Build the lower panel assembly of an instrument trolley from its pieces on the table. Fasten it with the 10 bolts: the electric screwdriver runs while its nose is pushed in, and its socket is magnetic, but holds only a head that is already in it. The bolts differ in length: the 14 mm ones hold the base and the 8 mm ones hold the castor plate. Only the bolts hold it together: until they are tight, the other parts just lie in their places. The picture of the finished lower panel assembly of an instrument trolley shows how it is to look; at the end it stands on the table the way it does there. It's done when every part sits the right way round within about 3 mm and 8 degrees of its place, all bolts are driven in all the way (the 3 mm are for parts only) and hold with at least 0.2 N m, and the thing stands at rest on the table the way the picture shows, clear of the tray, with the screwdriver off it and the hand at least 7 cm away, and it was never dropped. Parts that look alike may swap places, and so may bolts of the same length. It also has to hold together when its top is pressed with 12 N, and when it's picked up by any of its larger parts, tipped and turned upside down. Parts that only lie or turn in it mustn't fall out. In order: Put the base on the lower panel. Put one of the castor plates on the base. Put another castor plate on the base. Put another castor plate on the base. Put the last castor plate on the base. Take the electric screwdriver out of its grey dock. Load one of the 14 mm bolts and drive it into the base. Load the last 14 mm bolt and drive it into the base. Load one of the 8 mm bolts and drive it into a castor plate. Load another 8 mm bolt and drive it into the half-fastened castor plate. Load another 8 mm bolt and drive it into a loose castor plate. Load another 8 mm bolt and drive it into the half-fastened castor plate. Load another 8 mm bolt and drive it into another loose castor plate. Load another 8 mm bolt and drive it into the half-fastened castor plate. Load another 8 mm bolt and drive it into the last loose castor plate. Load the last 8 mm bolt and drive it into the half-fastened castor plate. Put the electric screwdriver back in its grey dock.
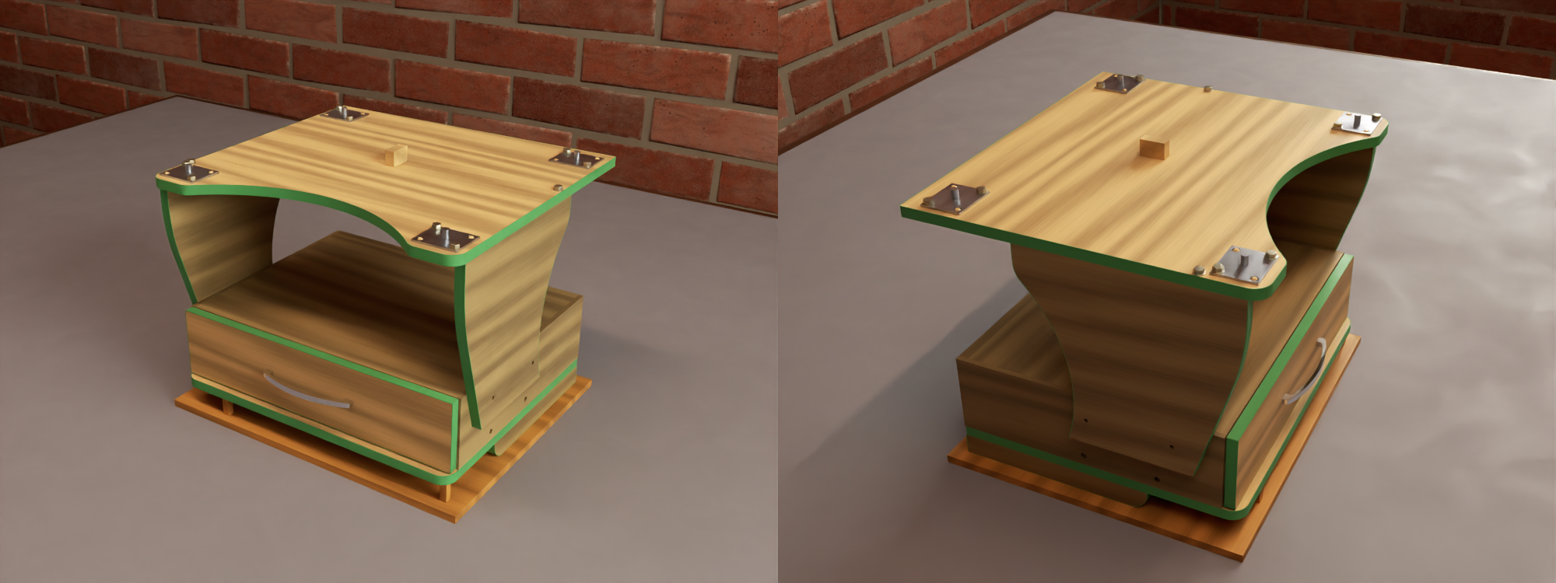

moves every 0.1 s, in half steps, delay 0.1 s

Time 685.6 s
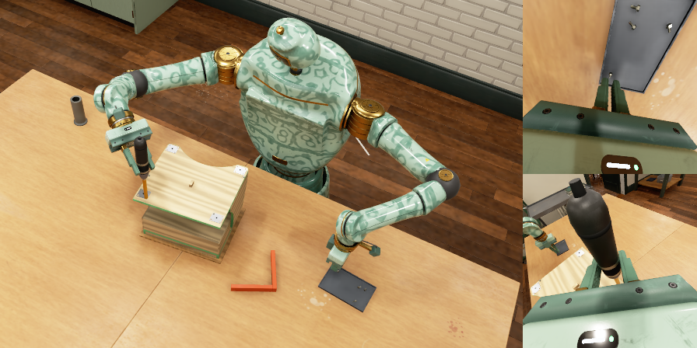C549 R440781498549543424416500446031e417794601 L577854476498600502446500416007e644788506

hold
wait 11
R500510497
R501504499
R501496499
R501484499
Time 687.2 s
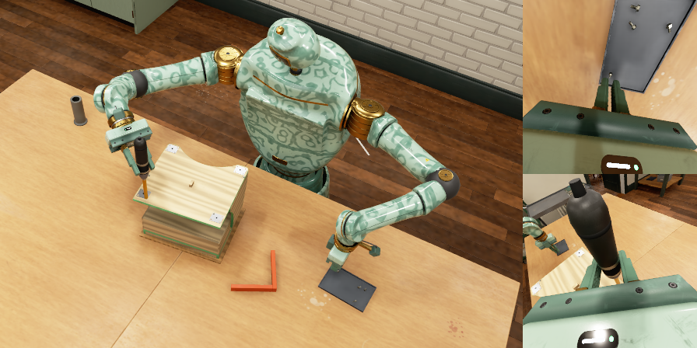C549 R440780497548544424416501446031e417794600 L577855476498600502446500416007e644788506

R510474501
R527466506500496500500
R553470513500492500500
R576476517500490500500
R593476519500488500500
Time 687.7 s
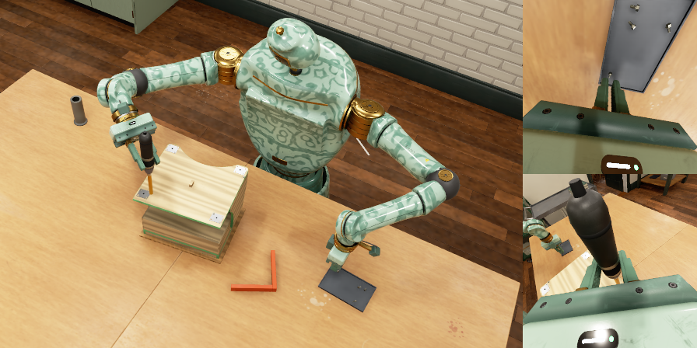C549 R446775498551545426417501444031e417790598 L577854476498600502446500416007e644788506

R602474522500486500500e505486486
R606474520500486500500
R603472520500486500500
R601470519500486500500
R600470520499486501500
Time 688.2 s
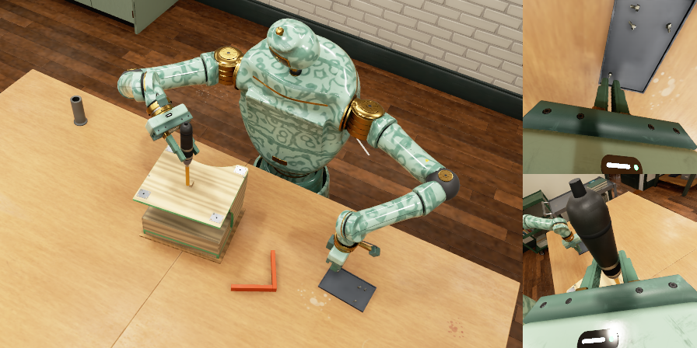C549 R472769503558545433424501435031e419787593 L577855476498600502446500416007e644788505

R597472521499488501500
R590474522500488500500
R572480519499490499500
R545488513499494499500
R520492507
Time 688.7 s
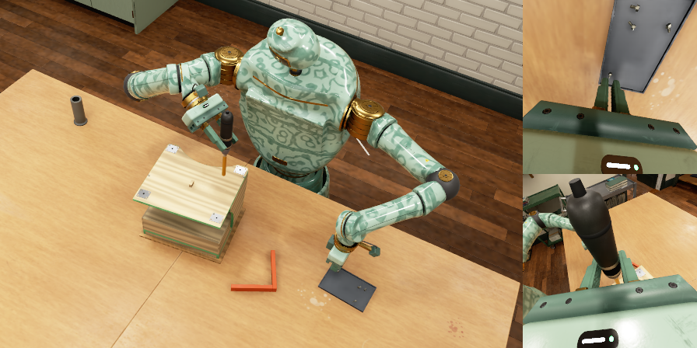C549 R496762507565546439431501427031e424782584 L577855476498600502446500416007e644788505

hold
R503498503
hold
hold
hold
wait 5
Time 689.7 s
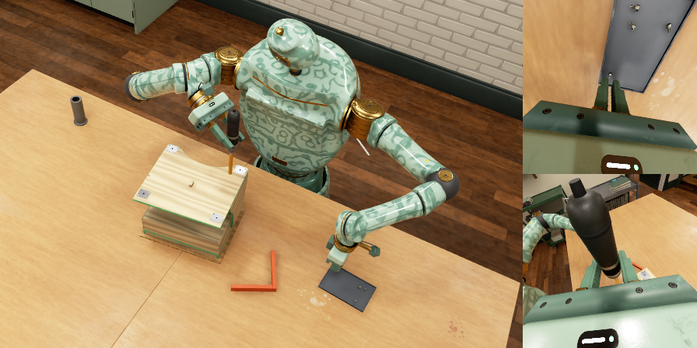C549 R499762508566545440432501427031e425781583 L577855476498600502446500416007e644788505

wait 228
L501500501
L501502501
L501506501
L500508500
L500510500
L501510501
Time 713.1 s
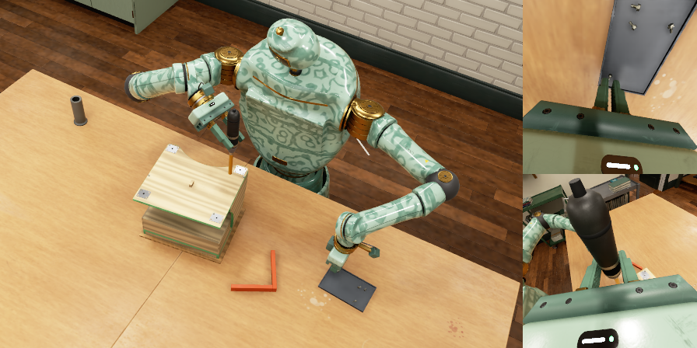C549 R499762508566545440432501427031e425781583 L577856476498600502446500416007e644788505

L501508501
L501506501
L500504503
L500502503
L501502501
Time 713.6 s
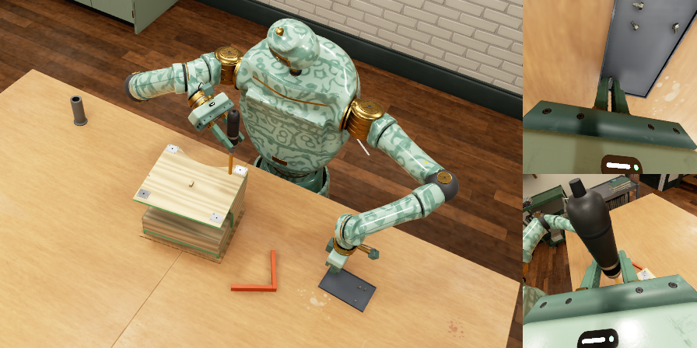C549 R499762508566545440432501427031e425781583 L577858476498600502446500416007e643789505

L501504501
hold
L501498501
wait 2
L499498501
hold
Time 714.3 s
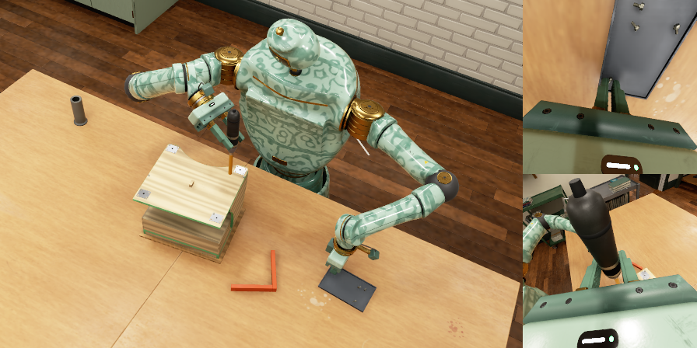C549 R499762508566545440432501427031e425781583 L578859476498600502446500416007e644789505

hold
L501500501500500500497
hold
hold
hold
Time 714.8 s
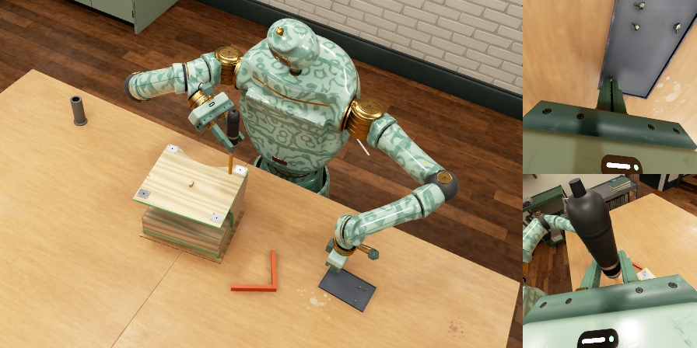C549 R499762508566545440432501427031e425781583 L578859476498600502446500416002e643789505

hold
hold
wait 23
L500496500
L500492500
L500482503
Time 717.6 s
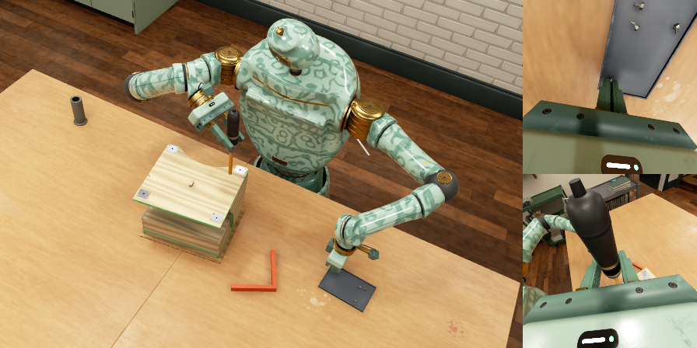C549 R499762508566545440432501427031e425781583 L578858476498600502446500416002e643789505

L500468506499502501500
L495458506500508503500
R501498501500502500500 L481456509502522510500
R500498500500506500500 L464456516502542518500
R499496499500514500500 L445454523500562530500
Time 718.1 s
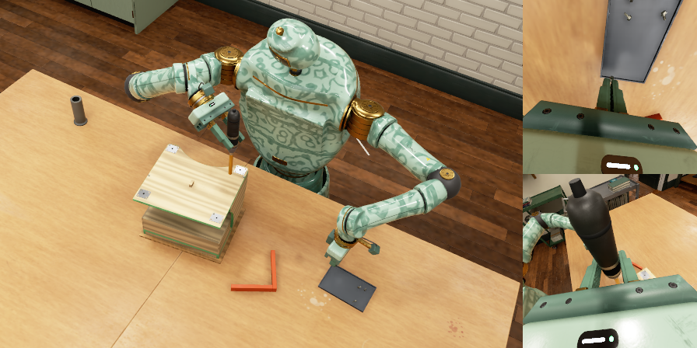C549 R499762508565545439431501427031e425781583 L575850478493600503436498423002e644787506

R497494500500520500500 L429450531498576536500
R497496503500520500500 L422450535494582540500
R497496500500518500500 L421450537490582544500
R499498501500512500500 L423450538484580548500e496498496
R500498503499506501500 L424448536477578549500
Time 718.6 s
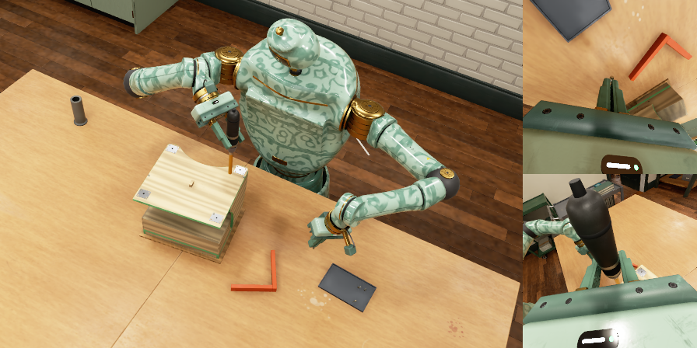C549 R498762508555545430421501439031e425779585 L555837486465593512407467482002e643786505

L422444532473576551500
L425444529469574553500
R501496501 L428444529465570554500
L428442532460564556500
L427440531455560556500
